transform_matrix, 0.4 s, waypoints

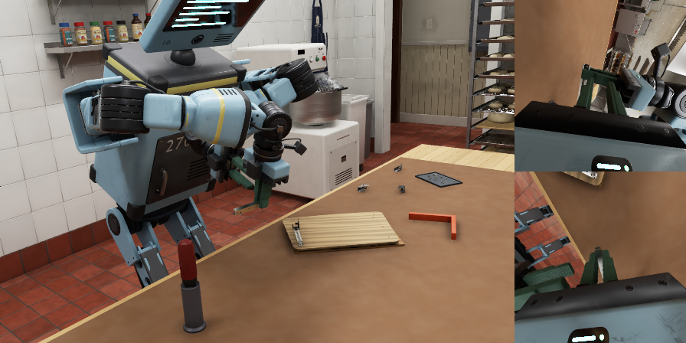R 462 -106 951, -27 5 -96, 95 -17 -27, 10. L 419 -97 997, 92 -12 -37, 36 -4 93, 24. Base. Camera 1190 -922 1352, -64 71 -29, 75 65 -6
right matrix: 0.179 0.947 -0.265 0.462 0.984 -0.171 0.052 -0.106 0.004 -0.270 -0.963 0.951; gripper: 0.010
left matrix: 0.130 0.364 0.922 0.419 0.992 -0.039 -0.124 -0.097 -0.009 0.931 -0.366 0.997; gripper: 0.024
base: 0.000 0.000 0.000

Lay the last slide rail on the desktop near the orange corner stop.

right matrix: 0.145 0.934 -0.326 0.485 0.989 -0.132 0.062 -0.082 0.015 -0.332 -0.943 0.985; gripper: 0.000
left matrix: 0.139 0.330 0.934 0.448 0.990 -0.060 -0.127 -0.105 0.014 0.942 -0.335 0.992; gripper: 0.025
